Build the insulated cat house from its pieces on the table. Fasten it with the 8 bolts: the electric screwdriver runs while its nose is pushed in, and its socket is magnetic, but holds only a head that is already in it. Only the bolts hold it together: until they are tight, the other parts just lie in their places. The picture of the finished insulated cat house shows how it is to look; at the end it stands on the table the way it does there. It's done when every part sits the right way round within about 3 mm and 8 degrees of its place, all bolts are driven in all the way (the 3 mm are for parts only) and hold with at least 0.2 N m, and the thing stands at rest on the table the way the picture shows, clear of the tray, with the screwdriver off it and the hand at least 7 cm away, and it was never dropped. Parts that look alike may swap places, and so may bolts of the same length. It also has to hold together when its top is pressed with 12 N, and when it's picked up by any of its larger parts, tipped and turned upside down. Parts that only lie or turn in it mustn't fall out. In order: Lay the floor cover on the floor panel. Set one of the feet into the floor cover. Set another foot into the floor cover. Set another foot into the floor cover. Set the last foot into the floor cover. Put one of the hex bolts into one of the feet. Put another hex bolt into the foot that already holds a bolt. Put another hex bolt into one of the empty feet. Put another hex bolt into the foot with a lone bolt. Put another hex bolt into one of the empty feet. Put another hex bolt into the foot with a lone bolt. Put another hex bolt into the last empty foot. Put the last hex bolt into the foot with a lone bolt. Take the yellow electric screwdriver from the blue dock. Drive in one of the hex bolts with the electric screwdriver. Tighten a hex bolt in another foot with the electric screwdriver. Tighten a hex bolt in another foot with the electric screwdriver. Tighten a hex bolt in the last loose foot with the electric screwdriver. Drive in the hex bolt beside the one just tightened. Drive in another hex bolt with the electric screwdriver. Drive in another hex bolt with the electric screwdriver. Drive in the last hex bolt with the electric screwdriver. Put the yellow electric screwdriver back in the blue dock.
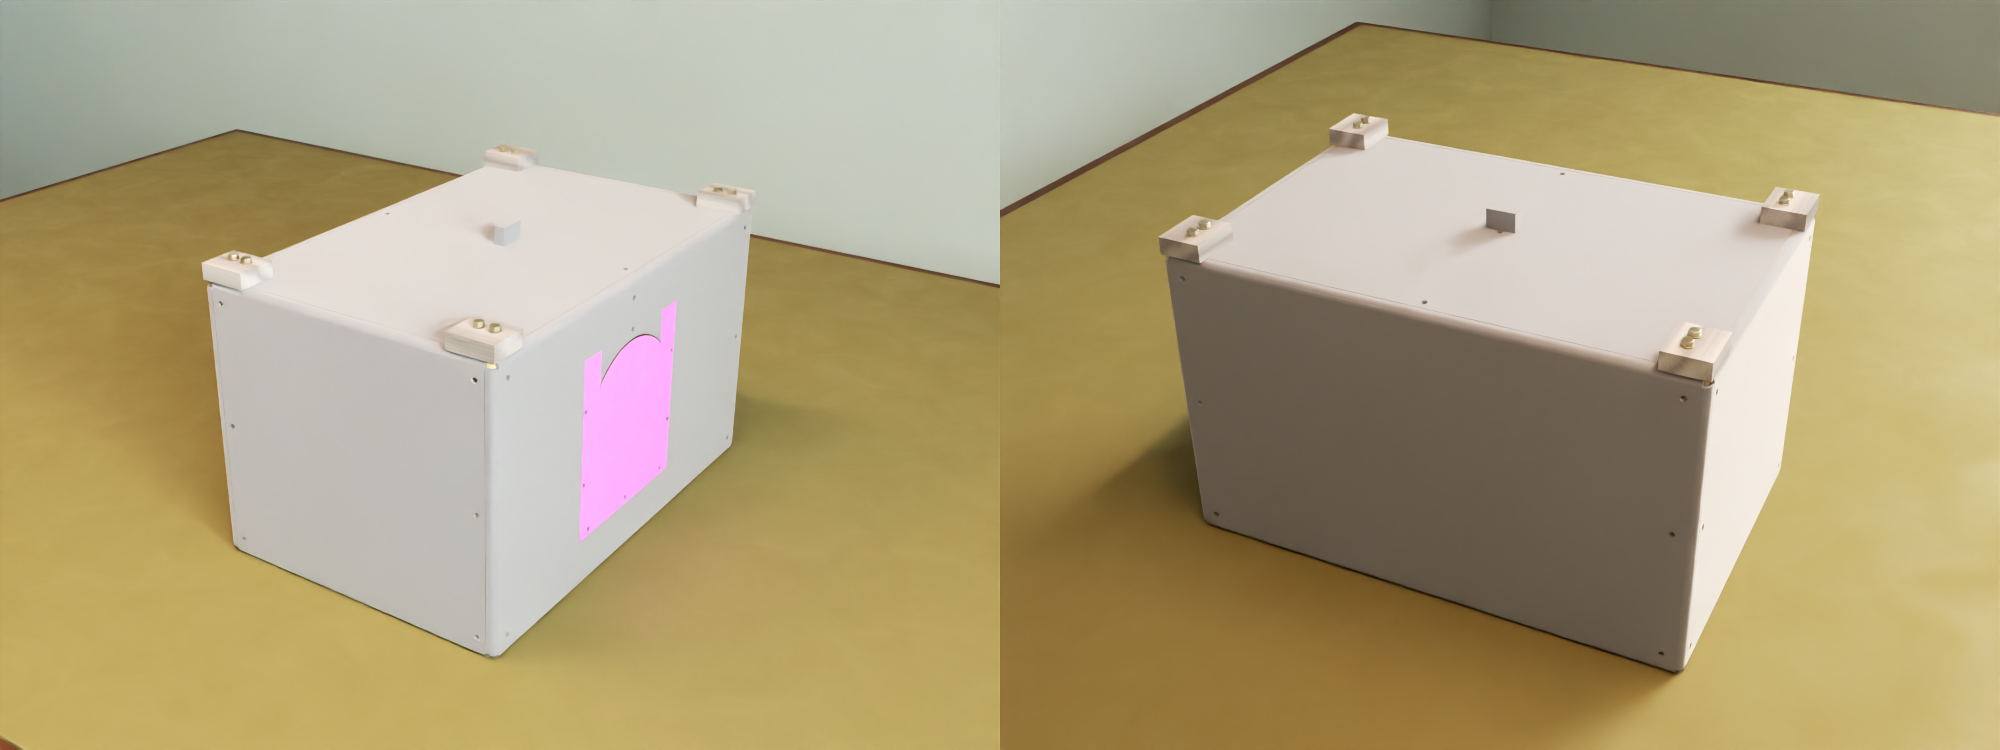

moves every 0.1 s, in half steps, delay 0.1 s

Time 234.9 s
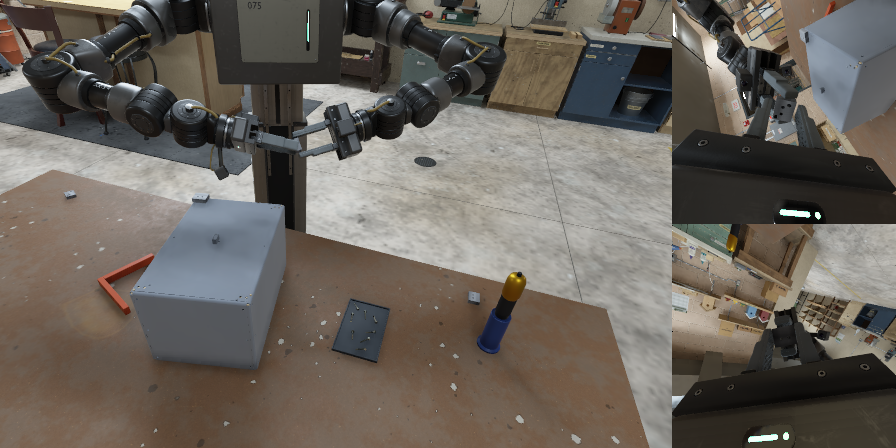C536 R483593440598521503485560579030e355571460 L482592440408520467536578448039e593562504

hold
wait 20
L506498502
R497498500 L513496506
R493498499499500502500 L529494512500500497500
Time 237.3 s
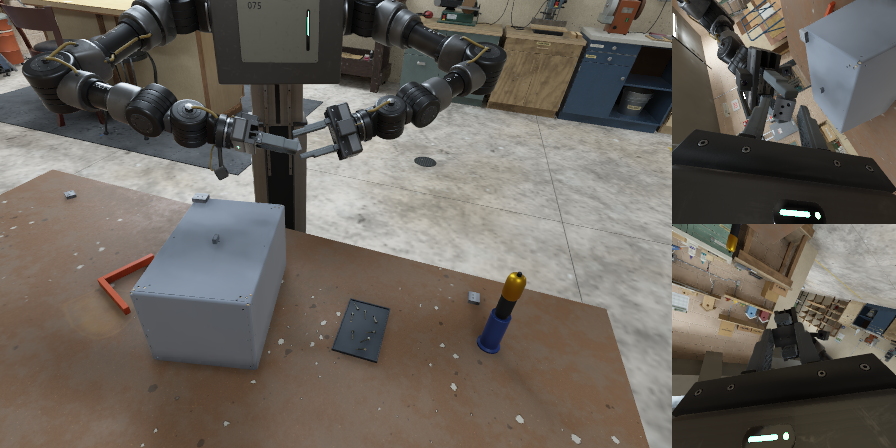C536 R482593440598521503485560579030e355571460 L483591441408520467536578448039e594562505

R488498498497500503500 L544494519502500494500
R481502489494500508500 L565496525505500488500
R470506477488500514500 L581500531507500480500
R458514460481500523500e485448496 L593508536509498471500
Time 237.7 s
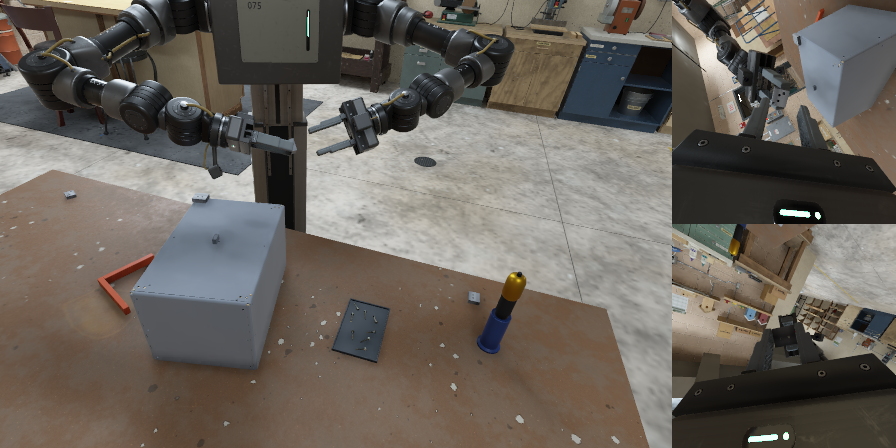C536 R478593437597526502482563576030e353568460 L496591445410529467543575450039e602556513

R448522446472500534500 L596516538511498462500
R439528433465500541500 L600520539513498456500
R434532427463500547500 L600522539516500453500
R432532422463498550500 L600522539516500453500
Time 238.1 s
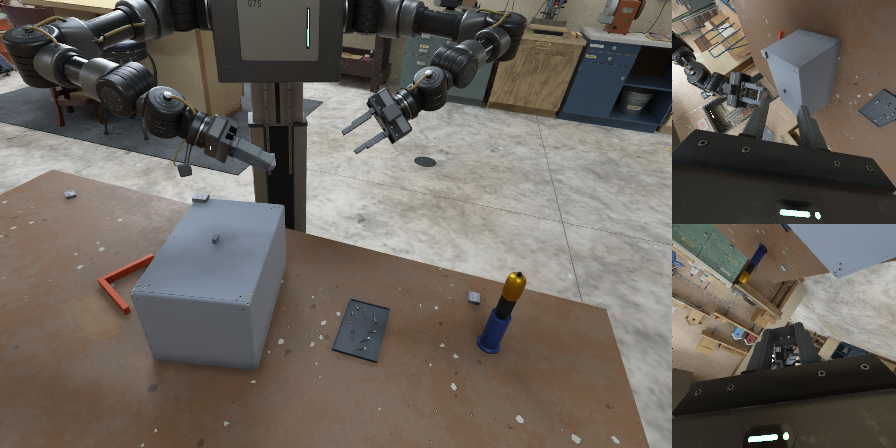C536 R466599424586550493463571560030e351554459 L516594454423556469564564457039e609543523

R433532421462496552500 L601522538516498453500e509440526
R433532421464494553500 L602524540517498452500
R435532422465494551500 L600522539514498452500
R433532421466492553500e545446480 L599522538514500452500
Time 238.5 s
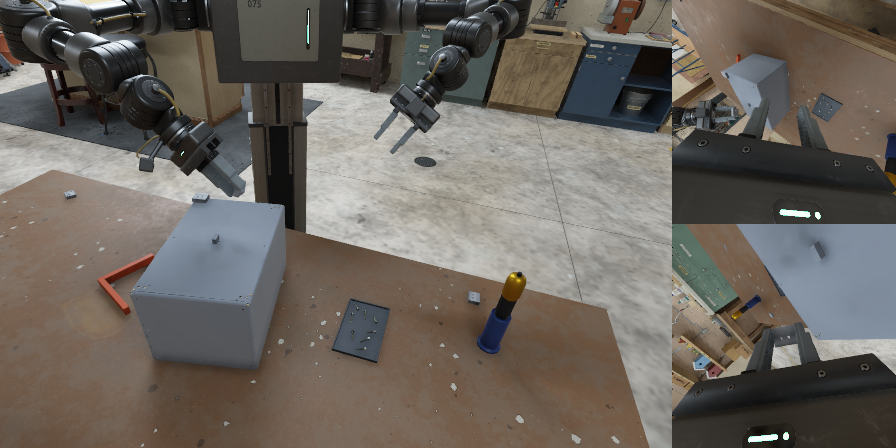C536 R452605408564574480436566540030e356543455 L536599462446580475582544464039e611533529

R433532424468490554500 L597522537516500453500
R433532421470490555500 L591520534516498456500
R432536422471490557500 L579520530512498461500
R435532422473488558500 L559512523509500471500
